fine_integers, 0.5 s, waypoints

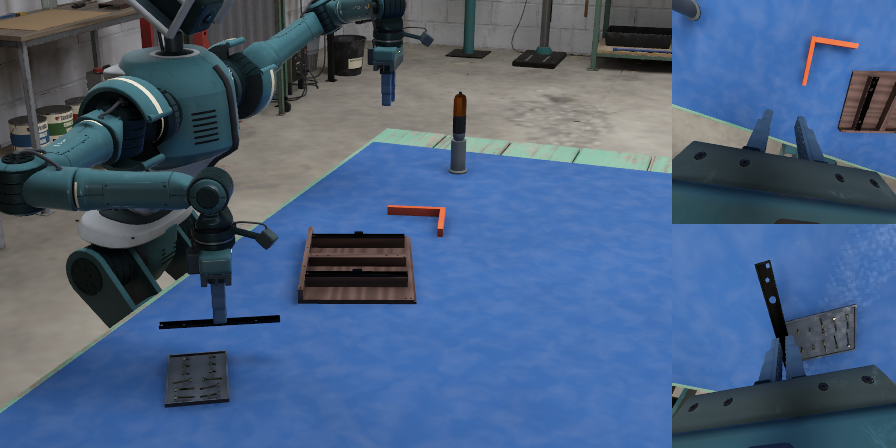R 377 -450 83, 0 0 -100, 50 -87 0, 7. L 373 328 257, 0 1 -100, 16 -99 -1, 32. Base. Camera 1077 -1562 747, -38 85 -37, 92 40 -1
37743,-44989,8311,30327,8089,28,690,37316,32829,25699,-31253,-2544,-17,3212,0,0,0

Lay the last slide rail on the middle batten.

40802,-26923,9129,30646,7116,122,0,37326,32825,25693,-31249,-2563,-13,3212,1,3,-1
